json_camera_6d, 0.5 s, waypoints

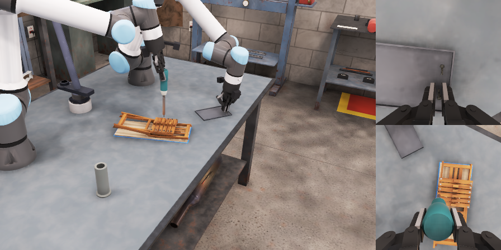R -101 -208 1385, 21 84 50, -3 52 -85, 34. L 177 -86 1619, -14 75 65, 86 -23 45, 8. Camera 772, 3 -86 -51
{"right": {"position": [-0.101, -0.208, 1.385], "rotation": [0.978, -0.165, -0.129, -0.025, 0.520, -0.854], "gripper": 0.034}, "left": {"position": [0.177, -0.086, 1.619], "rotation": [-0.490, -0.621, 0.612, 0.860, -0.231, 0.454], "gripper": 0.008}}

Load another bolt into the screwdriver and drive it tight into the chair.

{"right": {"position": [-0.102, -0.209, 1.384], "rotation": [0.978, -0.164, -0.130, -0.026, 0.521, -0.853], "gripper": 0.000}, "left": {"position": [0.176, -0.083, 1.621], "rotation": [-0.491, -0.620, 0.613, 0.860, -0.232, 0.454], "gripper": 0.009}}
